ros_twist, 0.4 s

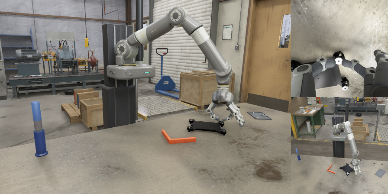R 581 339 34, 4 1 -100, 85 52 4, 15, tips 0 -22 158, 30 108 169, 0 16 160, -30 108 169. Base. Camera 1361 -598 426, -85 48 -22, 49 87 0

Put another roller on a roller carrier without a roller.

twist: {linear: {x: 0.000, y: 0.000, z: -0.004}, angular: {x: 0.00, y: 0.00, z: 0.00}}
gripper: {position: 0.017}
thumb: {thumb_x: 0.000, thumb_y: -0.009, thumb_z: 0.002}
index: {index_x: 0.000, index_y: 0.000, index_z: 0.000}
middle: {middle_x: 0.000, middle_y: 0.011, middle_z: 0.005}
ring: {ring_x: 0.000, ring_y: 0.000, ring_z: 0.000}
cmd_vel: {linear: {x: 0.000, y: 0.000}, angular: {z: 0.000}}
